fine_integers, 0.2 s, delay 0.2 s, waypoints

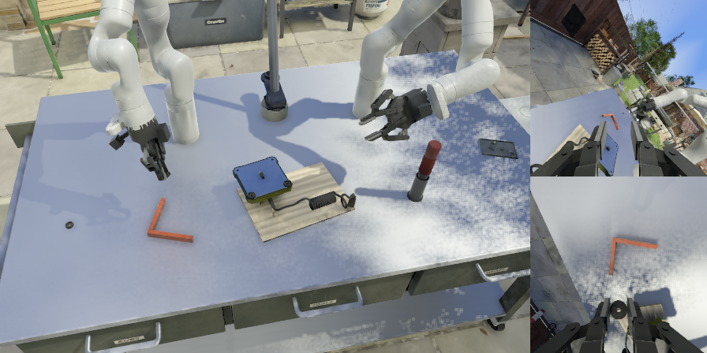R 419 -395 219, 26 17 -95, -95 22 -22, 22. L 508 124 351, 24 -95 -20, -57 -30 77, 33. Camera 1248 -285 1064, -66 13 -74, 20 98 0
41922,-39450,21921,-17893,21861,-466,2231,50794,12450,35089,17807,-3862,6588,3330

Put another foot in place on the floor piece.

44071,-31195,26432,-17620,18969,1272,1456,50882,9210,34620,15815,-1587,6003,3330
